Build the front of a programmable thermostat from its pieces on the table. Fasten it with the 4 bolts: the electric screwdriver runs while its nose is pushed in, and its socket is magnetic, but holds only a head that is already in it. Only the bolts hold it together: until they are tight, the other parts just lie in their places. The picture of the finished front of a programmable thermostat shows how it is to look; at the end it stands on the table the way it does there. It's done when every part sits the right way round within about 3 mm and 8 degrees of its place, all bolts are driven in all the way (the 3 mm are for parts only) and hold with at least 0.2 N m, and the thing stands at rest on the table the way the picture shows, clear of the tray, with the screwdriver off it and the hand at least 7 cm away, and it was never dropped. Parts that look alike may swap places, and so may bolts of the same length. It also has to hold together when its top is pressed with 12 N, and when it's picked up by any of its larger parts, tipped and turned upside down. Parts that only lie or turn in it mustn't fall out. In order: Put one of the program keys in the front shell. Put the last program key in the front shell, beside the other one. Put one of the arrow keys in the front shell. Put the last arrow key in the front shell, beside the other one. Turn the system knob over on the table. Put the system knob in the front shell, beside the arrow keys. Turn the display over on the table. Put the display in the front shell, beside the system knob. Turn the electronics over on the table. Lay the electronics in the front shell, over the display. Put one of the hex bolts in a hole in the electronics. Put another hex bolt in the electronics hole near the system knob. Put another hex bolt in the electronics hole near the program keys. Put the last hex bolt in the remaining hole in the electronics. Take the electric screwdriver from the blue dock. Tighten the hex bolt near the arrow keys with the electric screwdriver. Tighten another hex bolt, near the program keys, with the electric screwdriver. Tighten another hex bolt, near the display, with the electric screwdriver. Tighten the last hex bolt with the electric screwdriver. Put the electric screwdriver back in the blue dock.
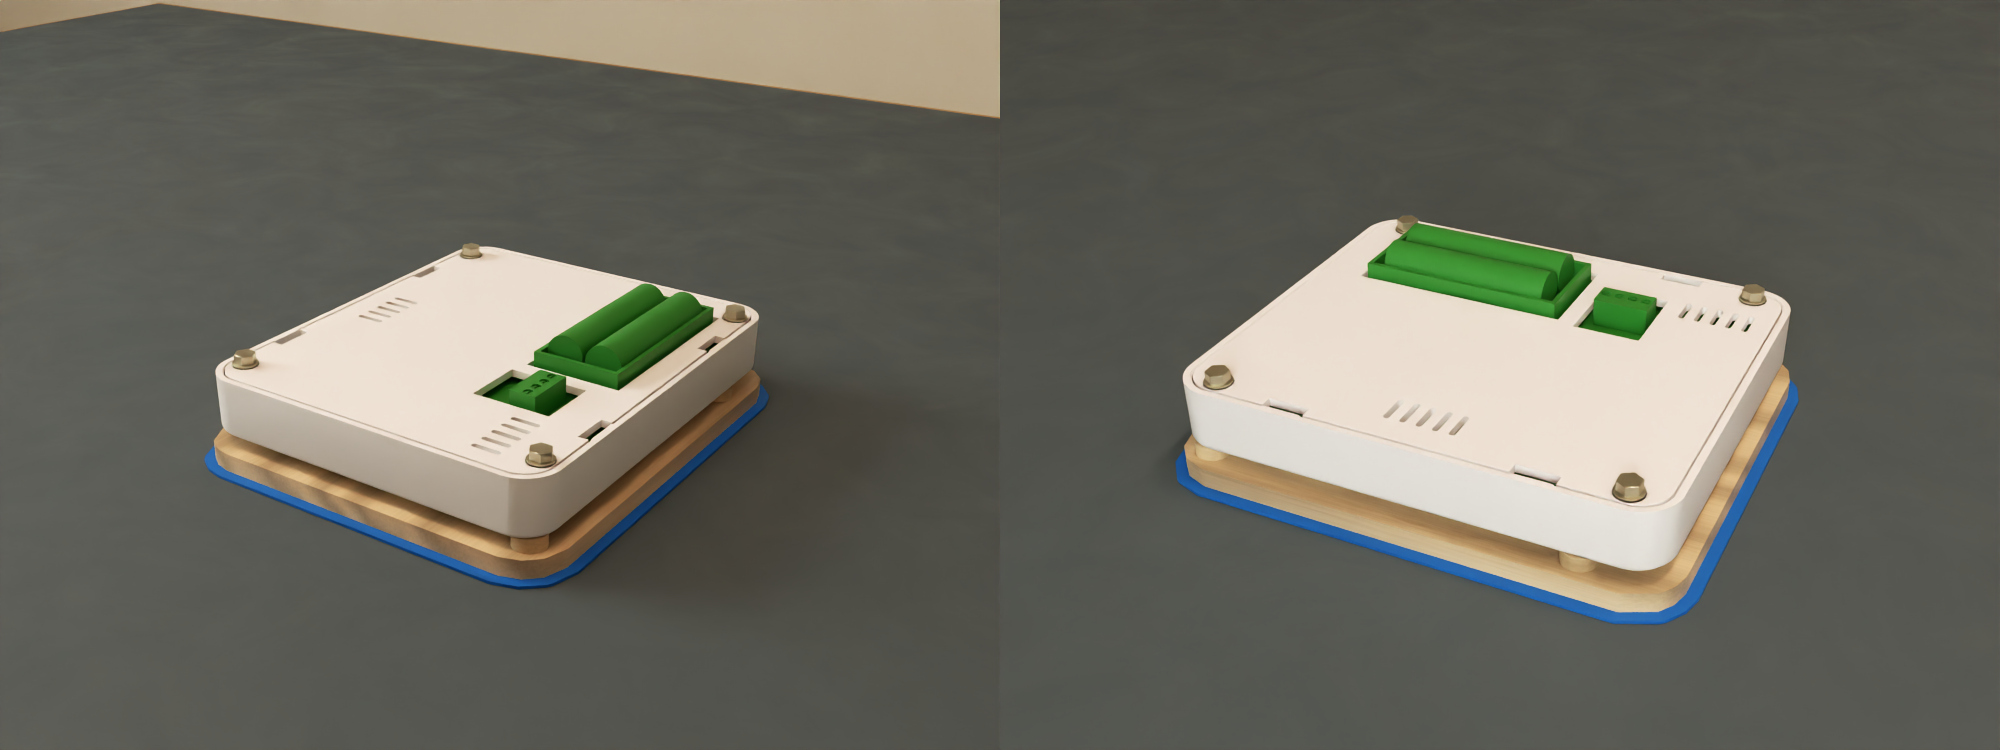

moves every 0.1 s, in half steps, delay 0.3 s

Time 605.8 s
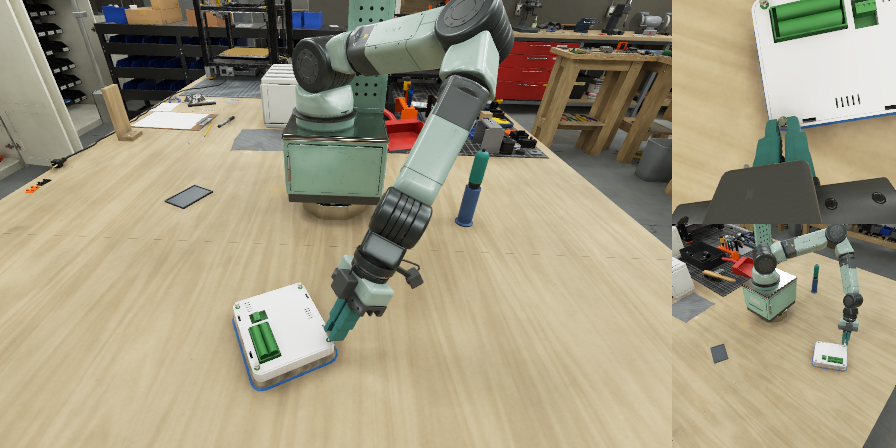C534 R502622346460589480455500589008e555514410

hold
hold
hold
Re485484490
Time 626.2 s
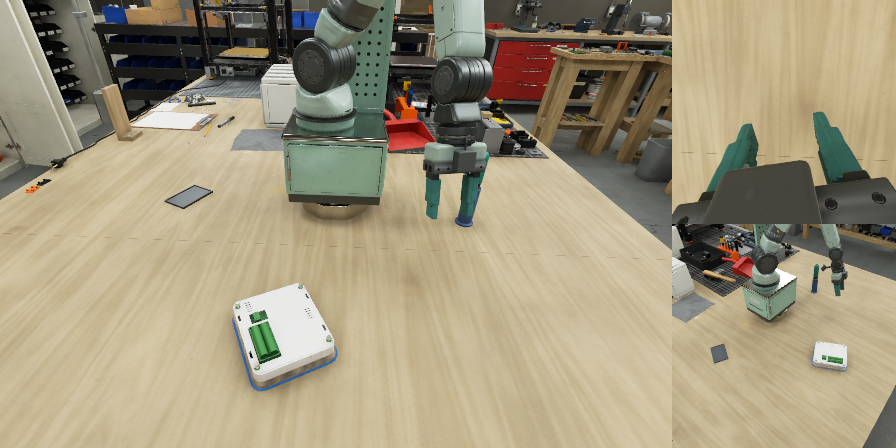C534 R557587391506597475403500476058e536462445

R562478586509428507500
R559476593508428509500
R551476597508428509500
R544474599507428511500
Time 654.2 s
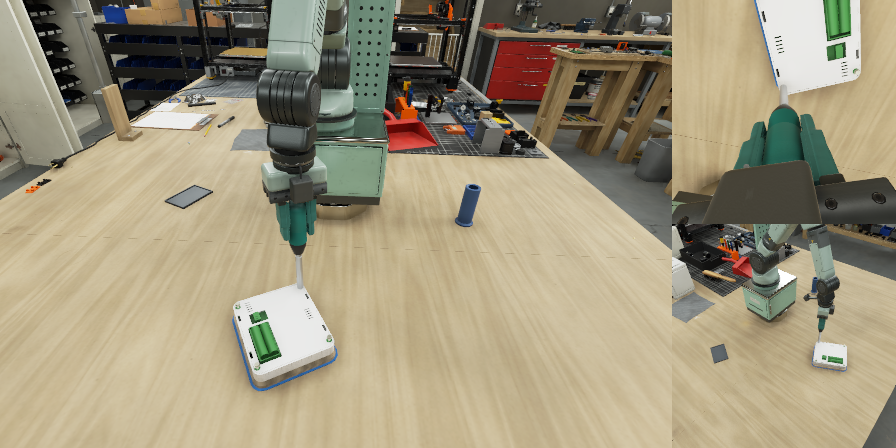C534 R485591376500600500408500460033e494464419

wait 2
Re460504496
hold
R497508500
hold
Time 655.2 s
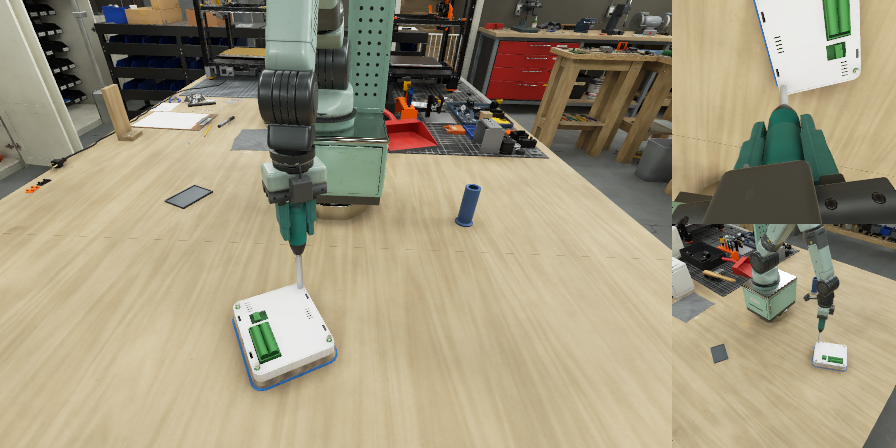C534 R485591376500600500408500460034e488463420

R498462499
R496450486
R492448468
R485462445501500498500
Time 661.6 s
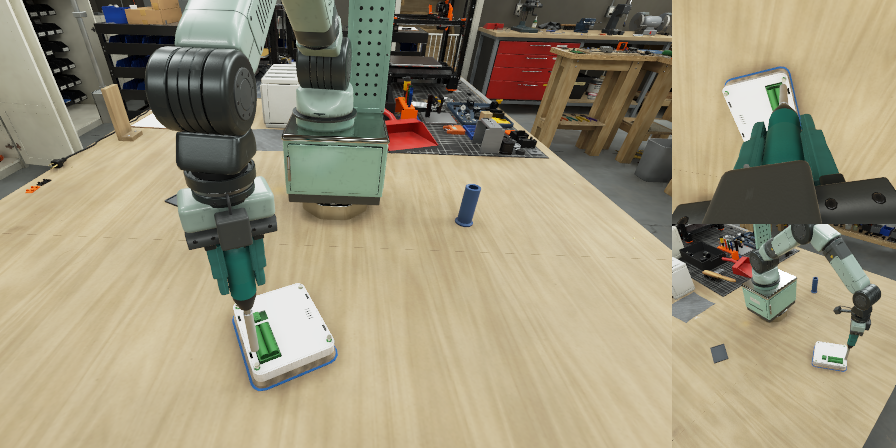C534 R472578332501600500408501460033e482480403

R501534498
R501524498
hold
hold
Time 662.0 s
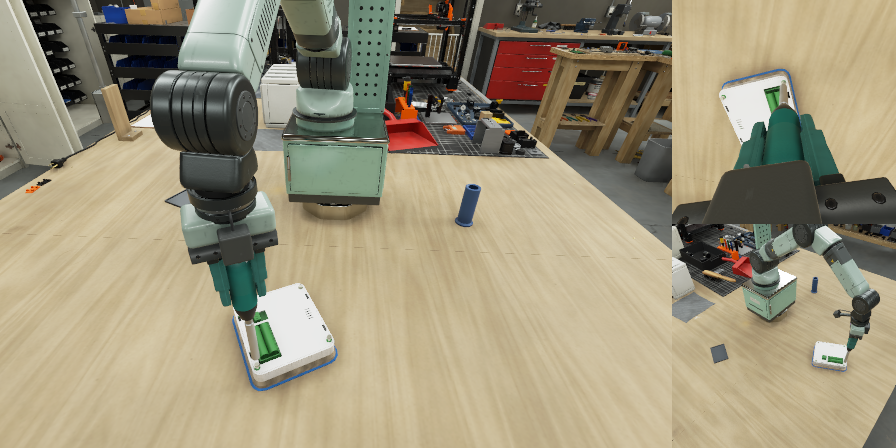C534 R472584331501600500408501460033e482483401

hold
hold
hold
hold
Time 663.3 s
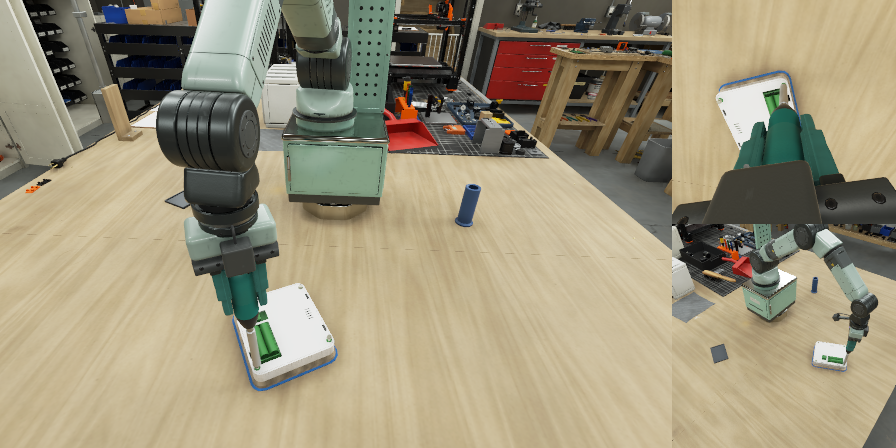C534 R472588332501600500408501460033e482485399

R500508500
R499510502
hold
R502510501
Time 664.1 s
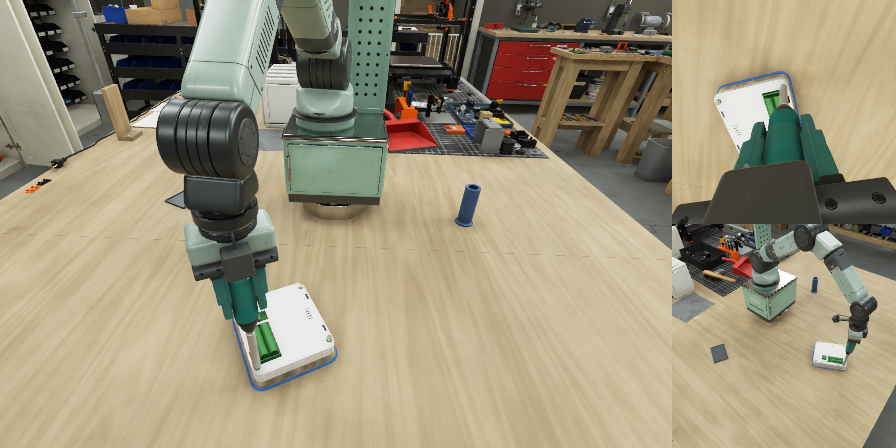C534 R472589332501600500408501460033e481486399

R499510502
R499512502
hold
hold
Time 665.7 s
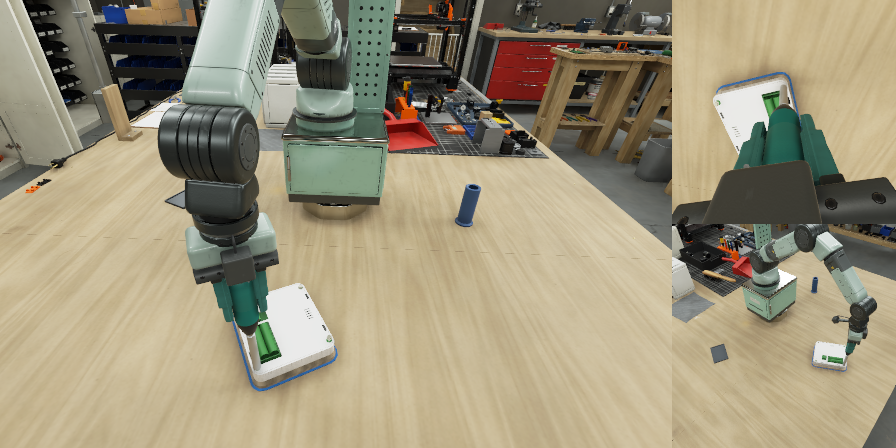C534 R472591332501600500408501460033e481486398

hold
hold
R499512502
hold
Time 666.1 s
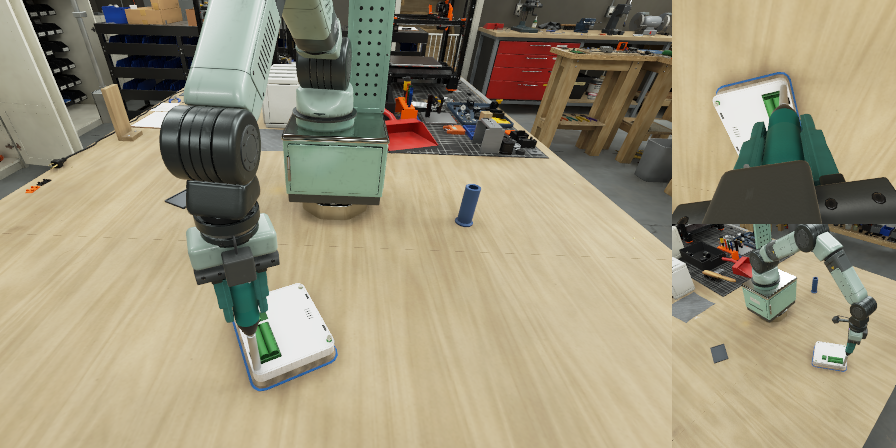C534 R472591332501600500408501460033e482486398

hold
hold
hold
hold
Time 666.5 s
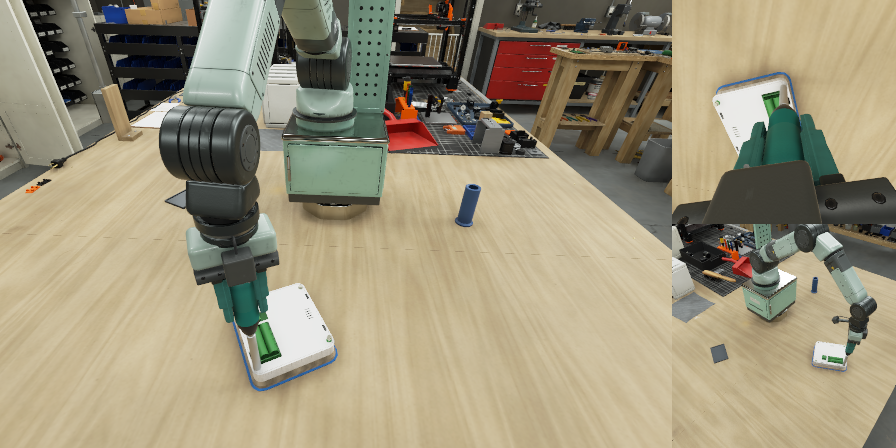C534 R472591332501600500408501460033e481486398

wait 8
Re487504500
hold
hold
hold
R500508500
R500500500
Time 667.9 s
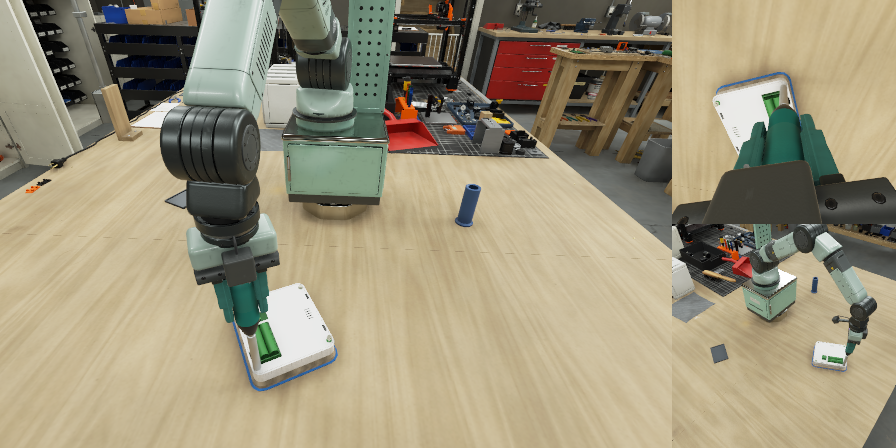C534 R472591332501600500408501460033e480487399

R499488502
R500470503
R505452504
R524446514
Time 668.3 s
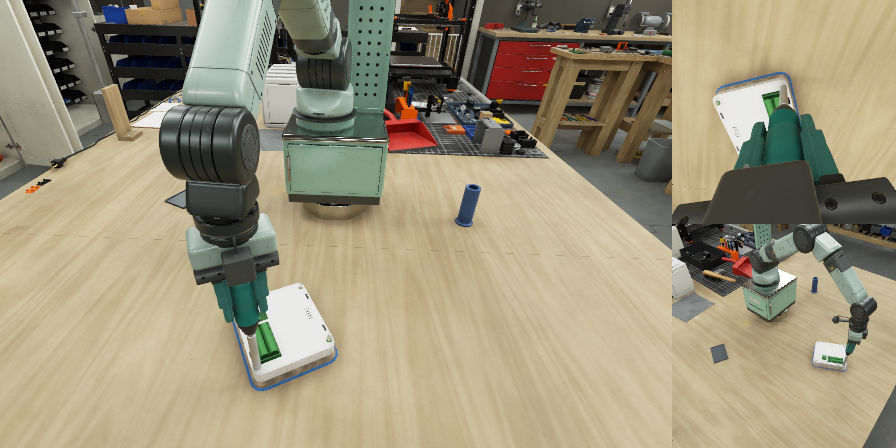C534 R472591331501600501408501460033e480486399

R548454526
R572470537
R583486541
R586496543
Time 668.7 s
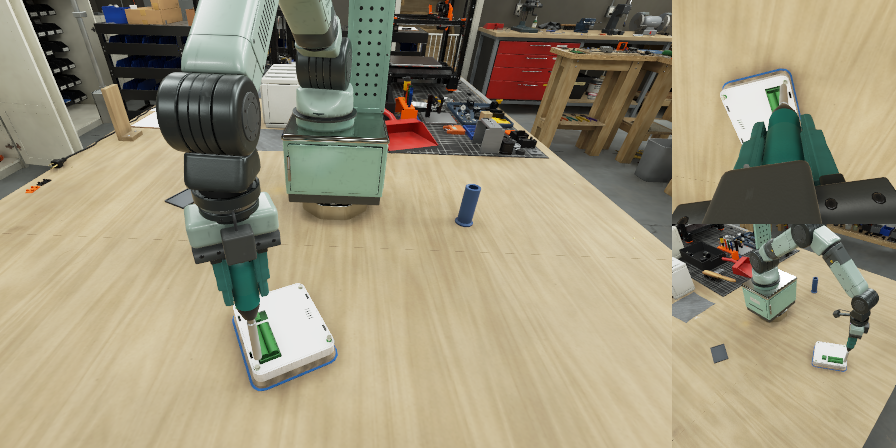C534 R474582333501600500408501460033e481481402

R576498540
R562498532
R544498522
R520498511
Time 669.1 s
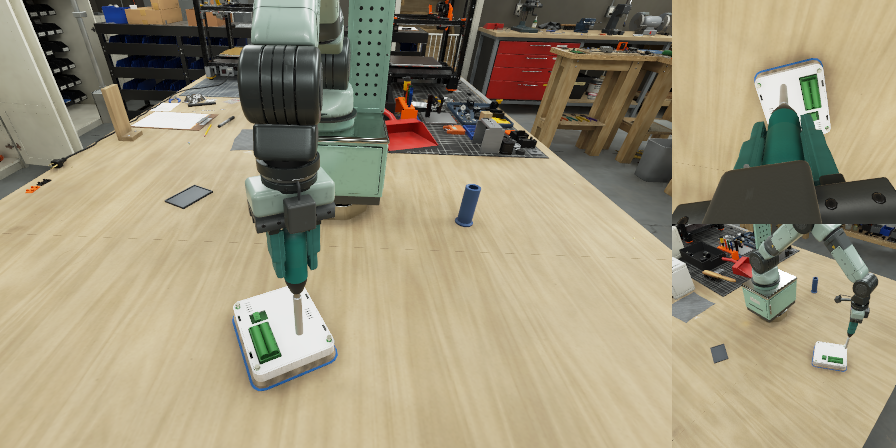C534 R490579341500600500408500460033e490473408

hold
hold
hold
hold
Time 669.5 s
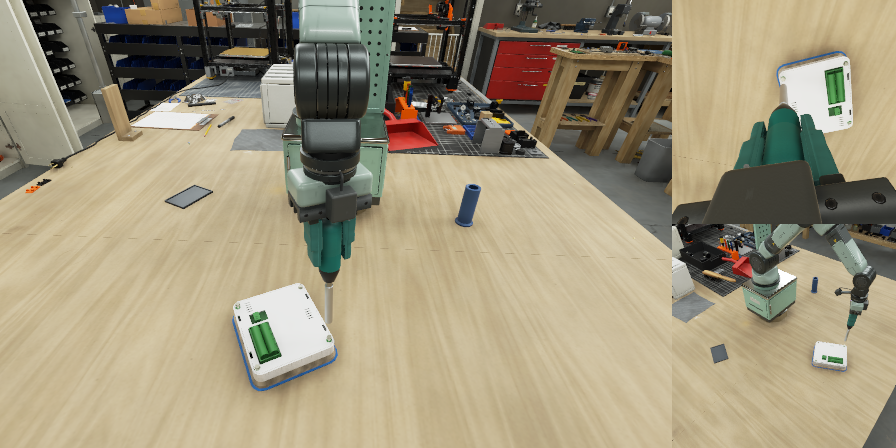C534 R500579346500600500408500460033e494471411

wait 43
R500500500
R500512497
R498528496
R500534497
R501532498
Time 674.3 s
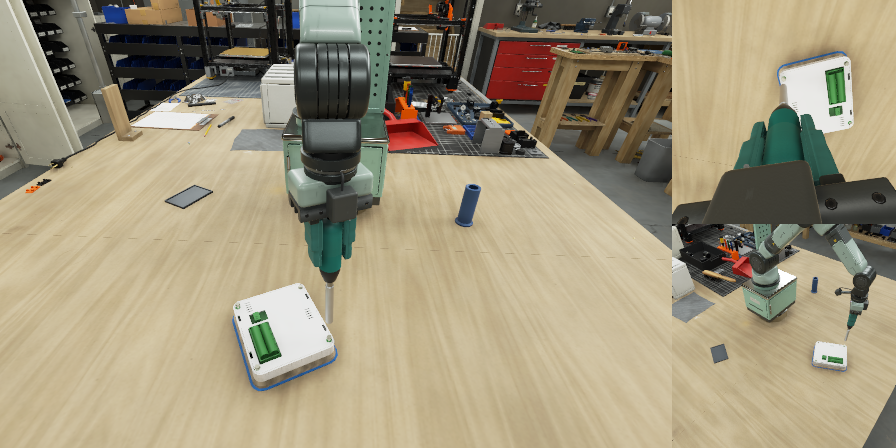C534 R500579346501600500408501460033e494471411

R501520498
hold
hold
hold
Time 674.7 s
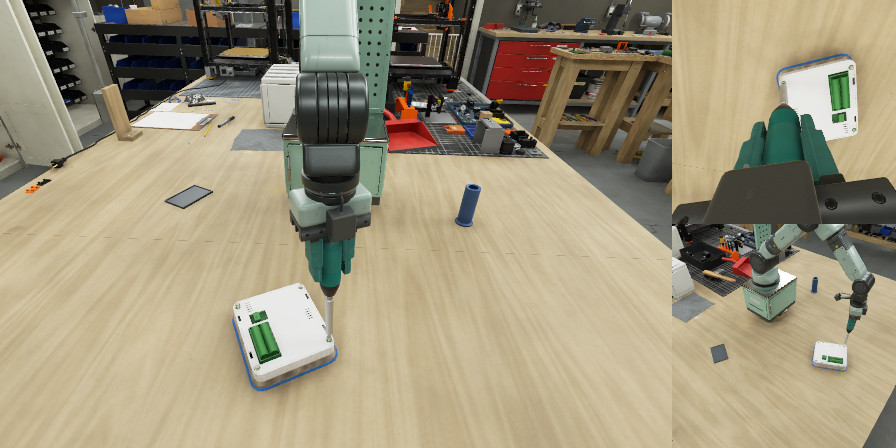C534 R500586345500600500408501460033e494474408

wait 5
R499502502
R499508502
R499512502
R500512500
R500514500
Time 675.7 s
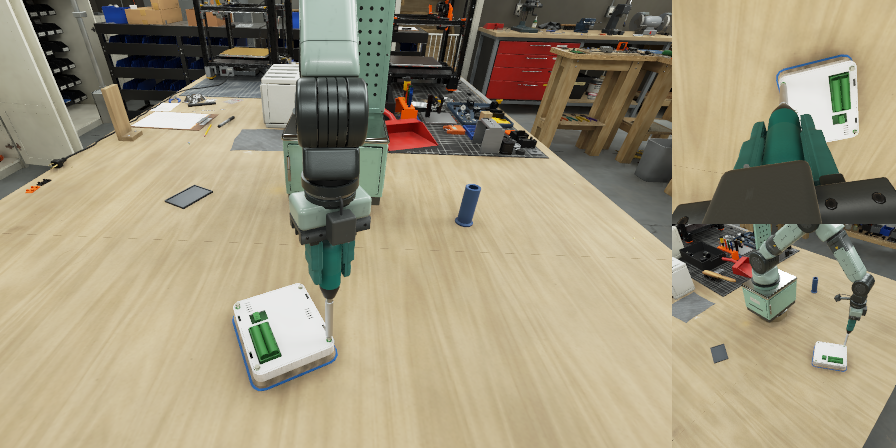C534 R500587345501600500408501460033e494475407

hold
hold
R500506503
R499508502
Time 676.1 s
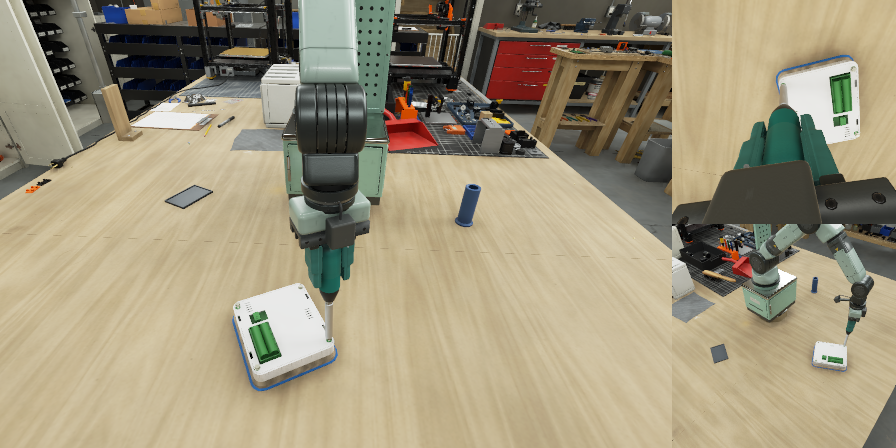C534 R500588345501600500408501460033e494475406

R499510502
R499510502
hold
R500510503
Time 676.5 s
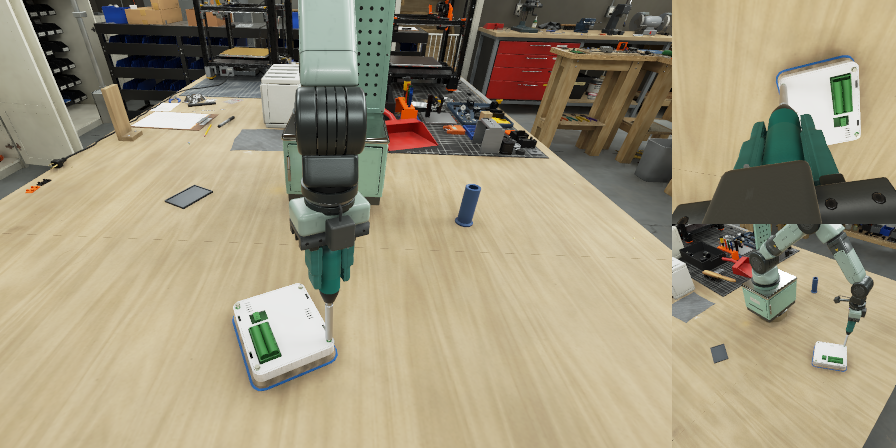C534 R500589345501600500408501460033e494476406

hold
R502510501
R500510500
R499512502
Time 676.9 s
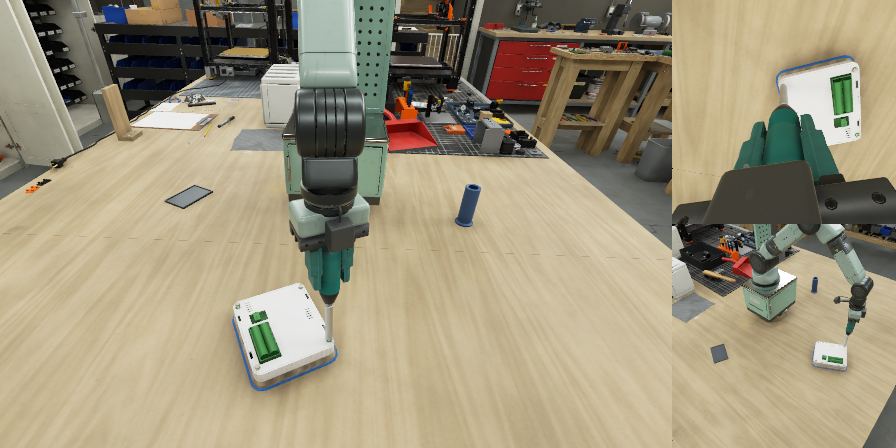C534 R500589345501600500408501460033e494476406

hold
R500510503
R502510501
hold
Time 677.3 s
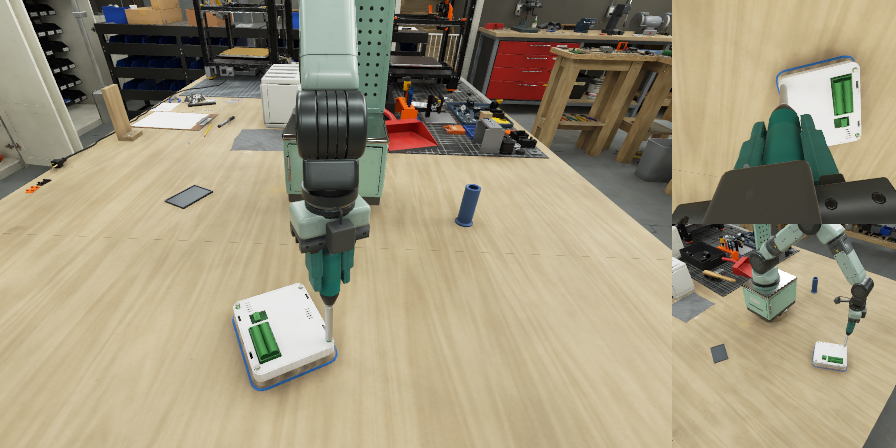C534 R500590345501600500408501460033e494476405

R499512502
hold
hold
hold
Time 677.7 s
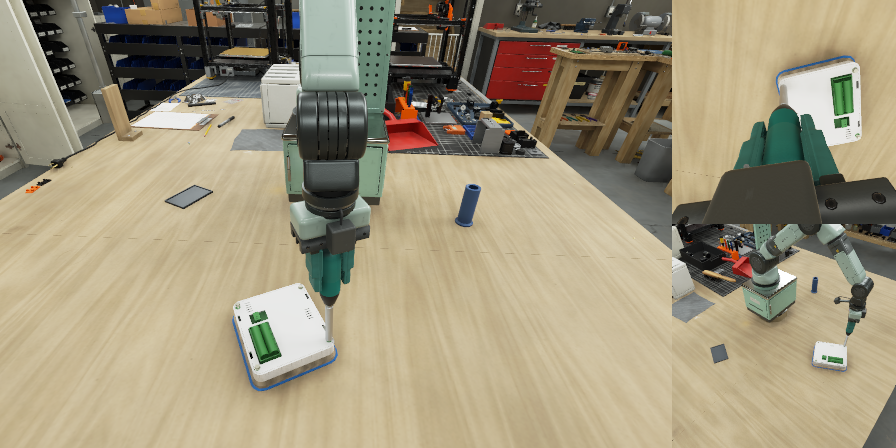C534 R500590345500600500408500460033e495476405

hold
hold
R500512503
hold
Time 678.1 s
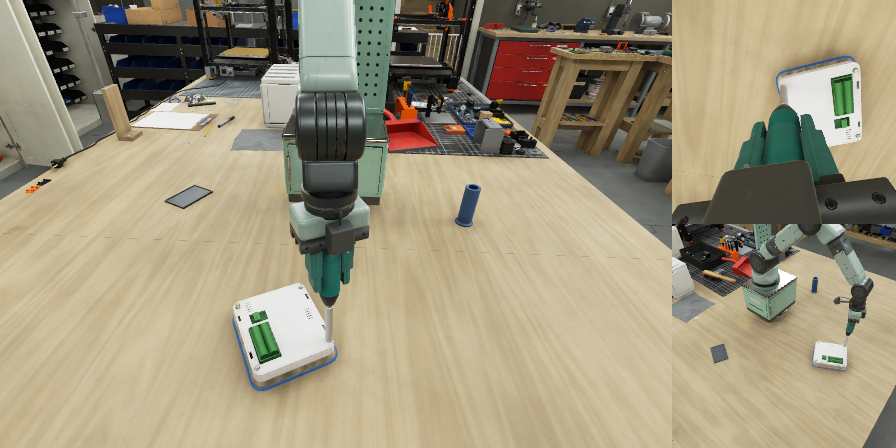C534 R500590345501600500408501460033e494477405

hold
hold
hold
R500512500
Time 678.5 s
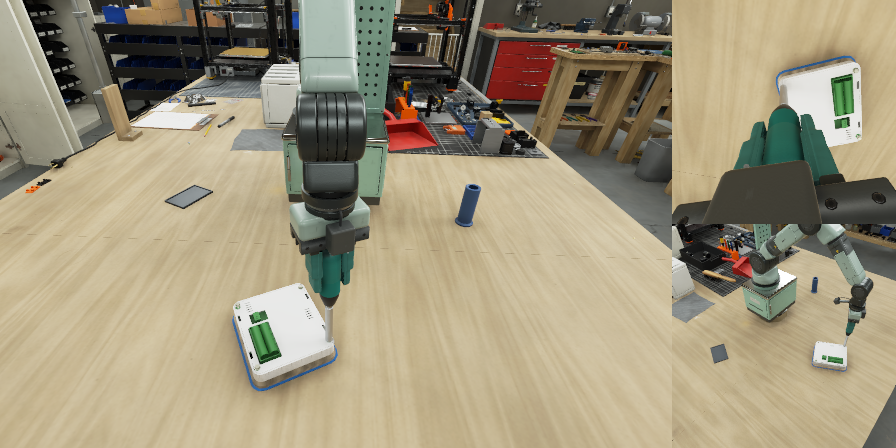C534 R500591345501600500408501460033e494477405

hold
hold
R500510503
hold
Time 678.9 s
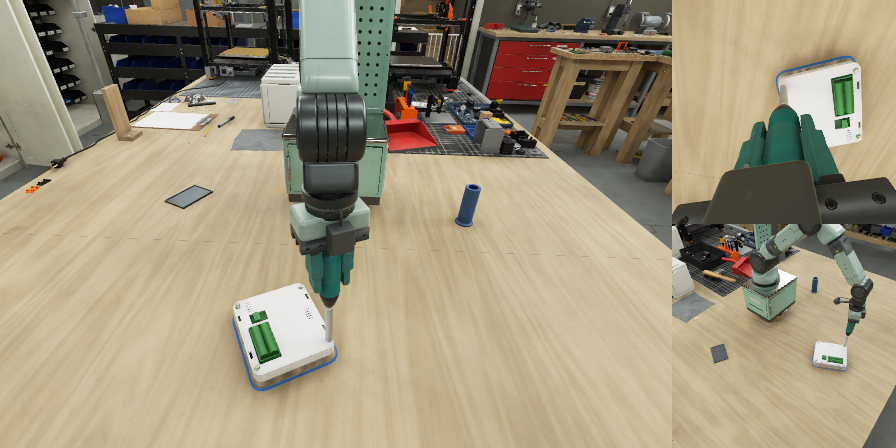C534 R500591345501600500408501460033e494477405

R499512502
hold
hold
hold
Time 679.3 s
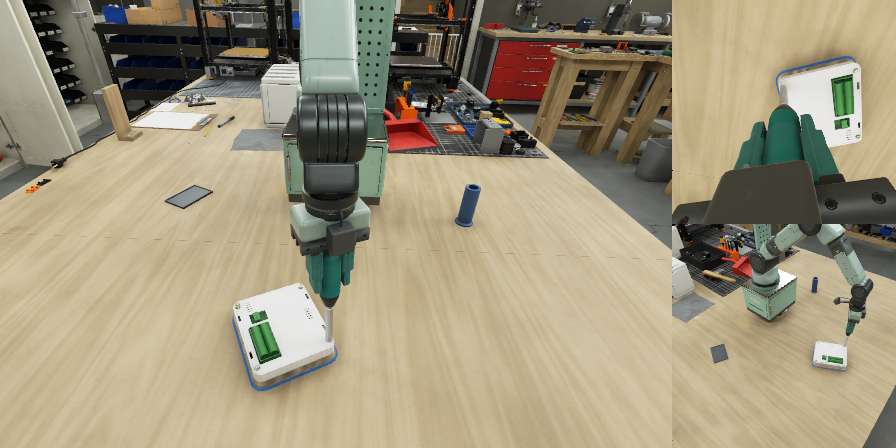C534 R500591345500600500408501460033e494477405

hold
hold
R500510503
hold
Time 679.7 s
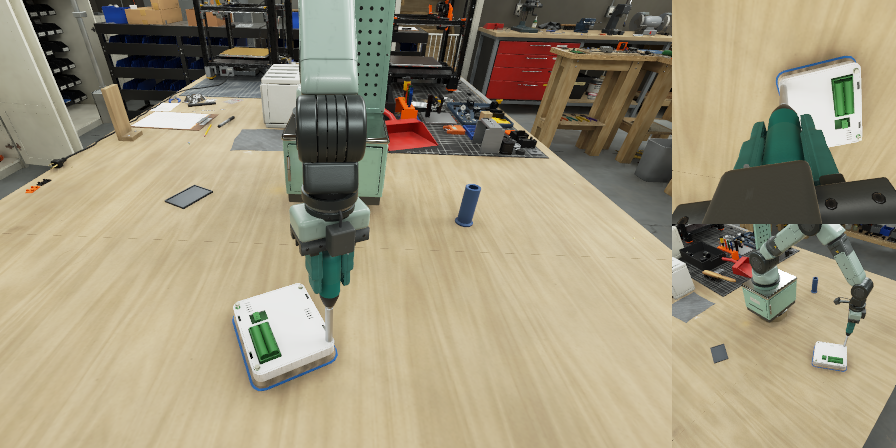C534 R500591345501600500408501460033e494477405

hold
hold
Re492506494
hold
hold
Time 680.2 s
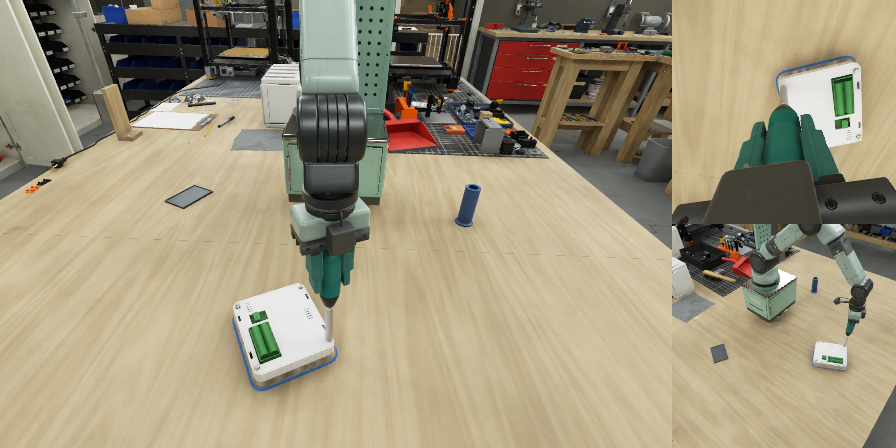C534 R500591345500600500408500460033e495477405

hold
R499508502
R499502502
R499490502
R500474503
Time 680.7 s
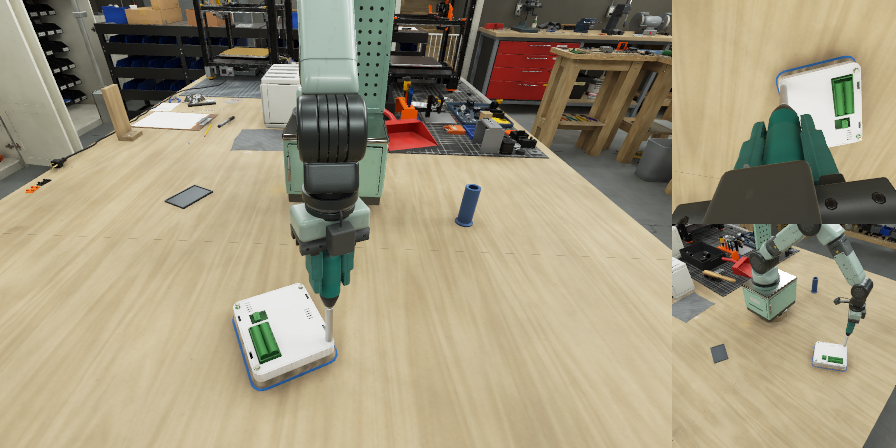C534 R500591345501600500408501460033e493477405

R496458505
R484446507
R463450514
R440468524
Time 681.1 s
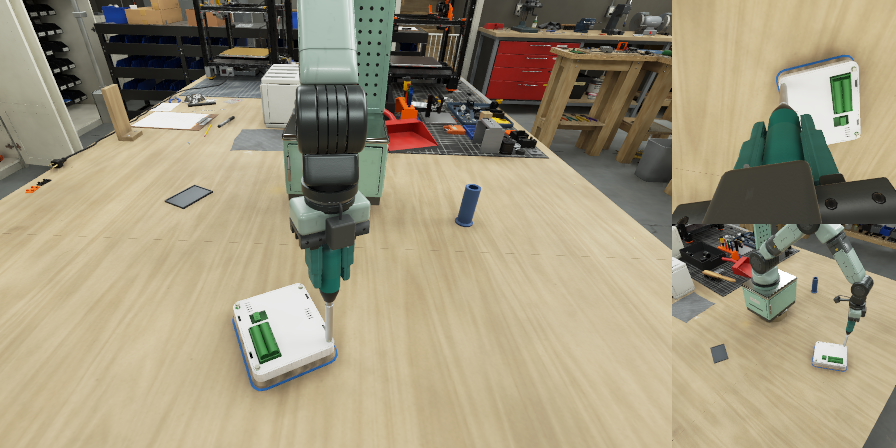C534 R500587346501600500408501460033e493475406

R424486531
R416496535
R413498533
R410500533
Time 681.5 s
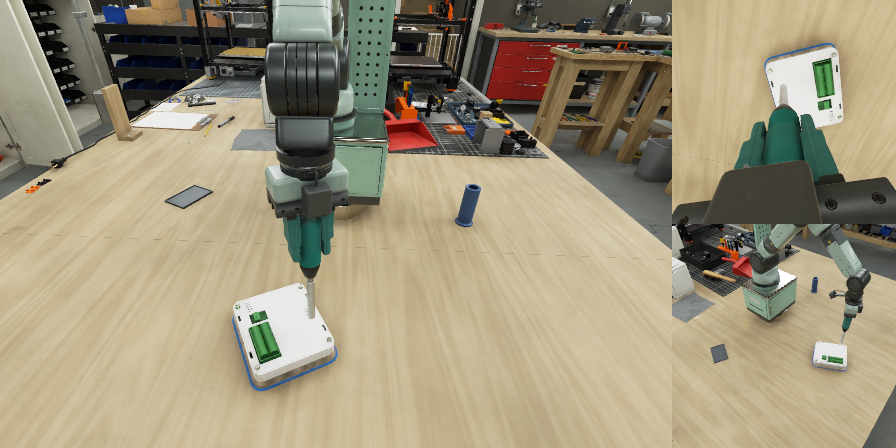C534 R490579350501600500408501460033e490469412

R413500533
R422498530
R430498526
R445498520
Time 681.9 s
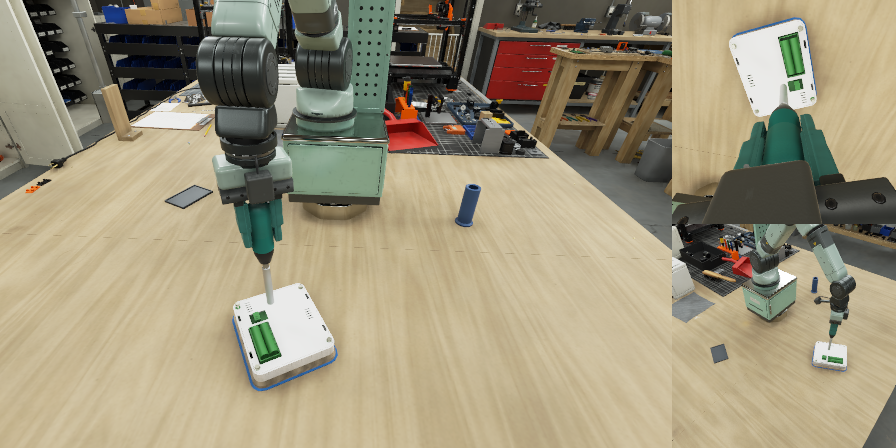C534 R472579357501600500408501460033e481467417

R462498516
R481496508
hold
R500498500
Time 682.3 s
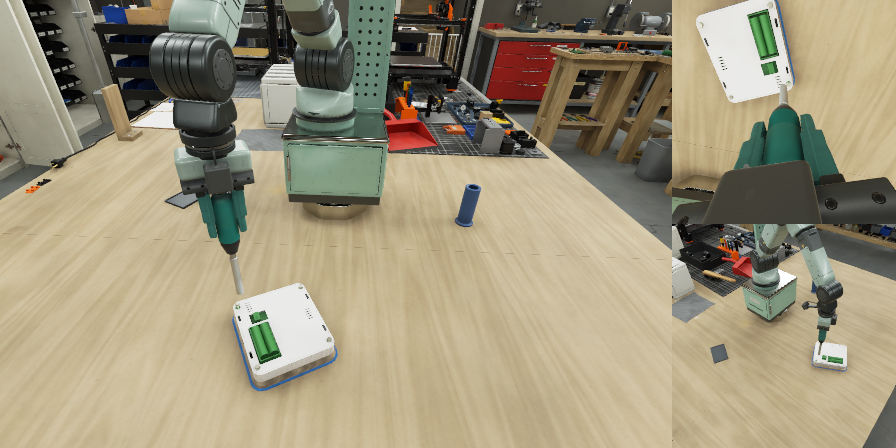C534 R458579362501600500408501460033e474466420

hold
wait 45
R500510500
R498528499
R497536500
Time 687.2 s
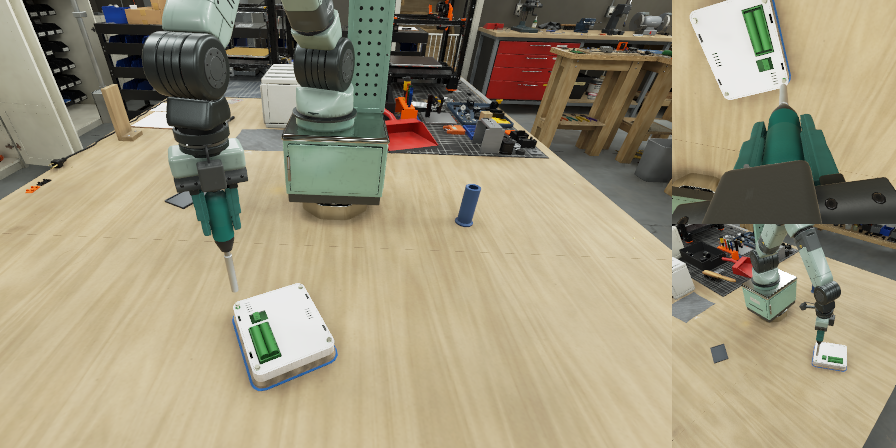C534 R457579362501600500408501460033e473465421

R500532500
R500520500
hold
R500500500
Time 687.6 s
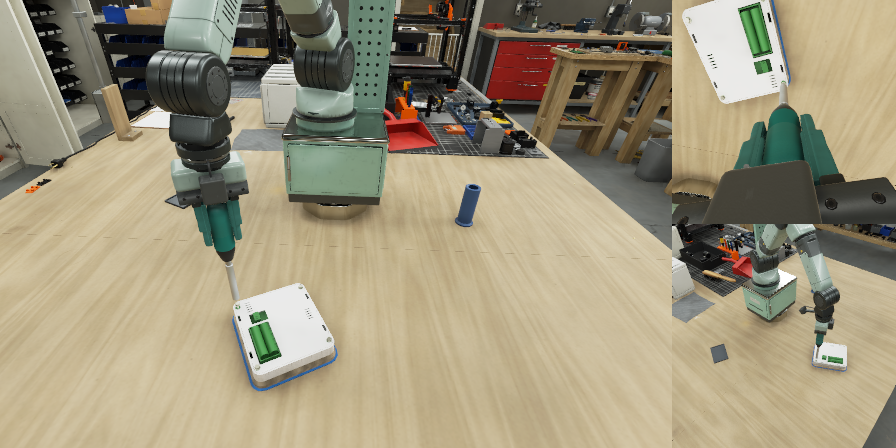C534 R457585362501600500408501460033e472468418

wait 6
R500500500
R500506500
R500512500
R498512499
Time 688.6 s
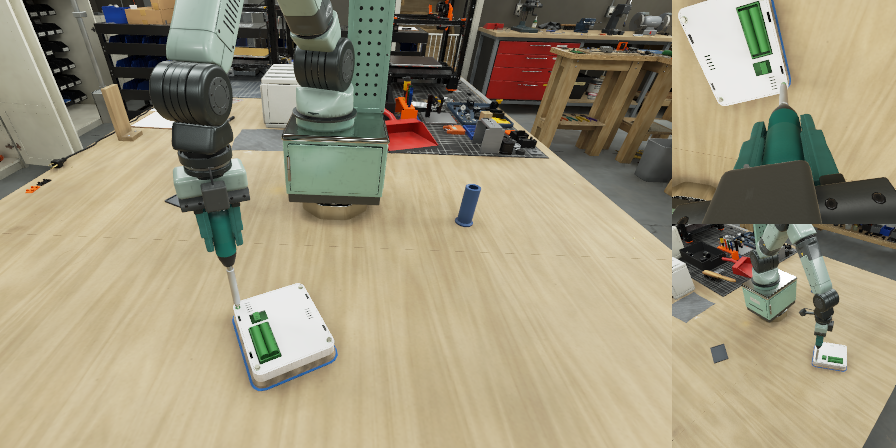C534 R457587362501600500408501460033e472469417

R500512500
R499510502499502502500
hold
R500508500
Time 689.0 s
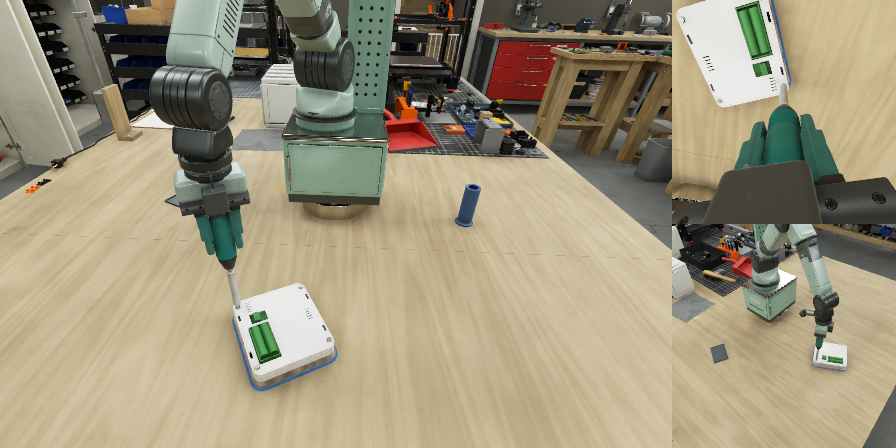C534 R457588362501600500408501460033e471470416

hold
R500508500
R500510500
hold
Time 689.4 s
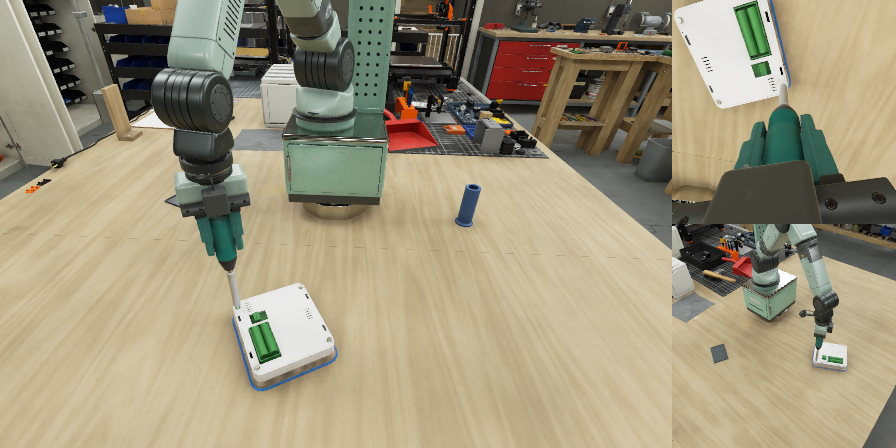C534 R457589362500600500408500461033e471470416

hold
R499510502
hold
hold
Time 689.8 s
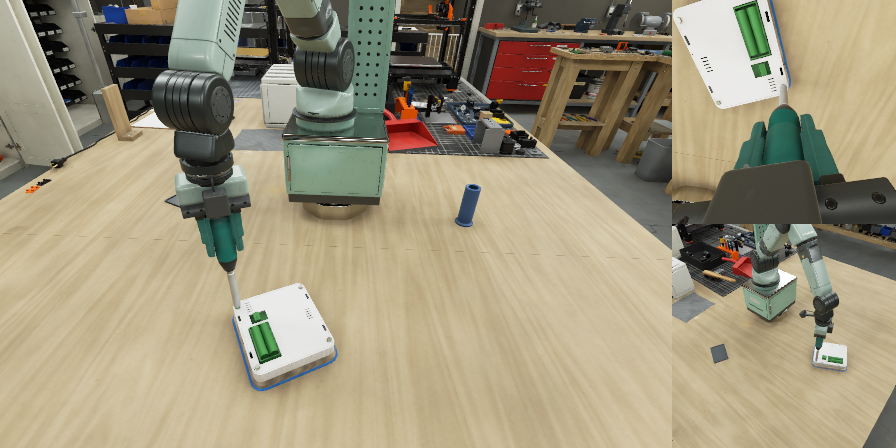C534 R457589362500600500408500461033e471470415

R500510500
hold
hold
R500510500
